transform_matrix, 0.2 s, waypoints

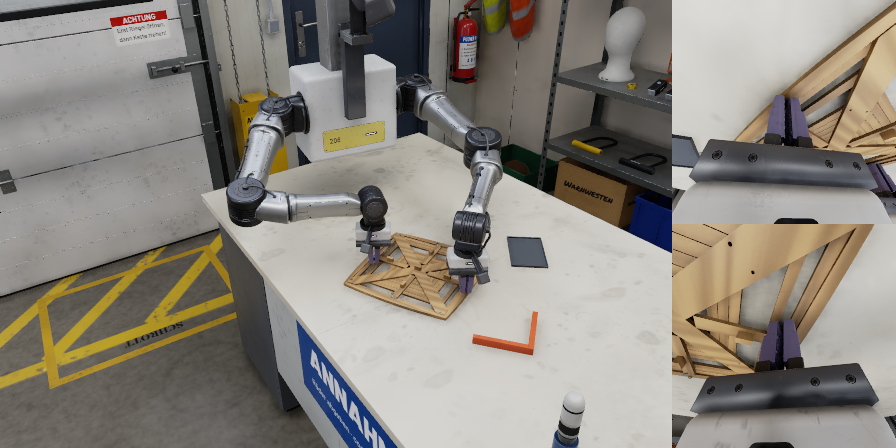R 451 -91 25, -1 1 -100, -38 -92 0, 5. L 666 71 25, -1 0 -100, -36 -93 0, 5. Base. Camera 1651 -568 896, -82 26 -51, 33 94 -6
right matrix: 0.923 -0.385 -0.012 0.451 -0.385 -0.923 0.009 -0.091 -0.015 -0.004 -1.000 0.025; gripper: 0.005
left matrix: 0.932 -0.361 -0.014 0.666 -0.361 -0.932 0.001 0.071 -0.014 0.004 -1.000 0.025; gripper: 0.005
base: 0.000 0.000 0.000

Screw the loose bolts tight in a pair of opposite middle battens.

right matrix: 0.878 -0.479 -0.005 0.449 -0.479 -0.878 0.002 -0.093 -0.005 0.000 -1.000 0.009; gripper: 0.000
left matrix: 0.890 -0.457 -0.001 0.663 -0.457 -0.890 0.001 0.071 -0.001 -0.001 -1.000 0.006; gripper: 0.000
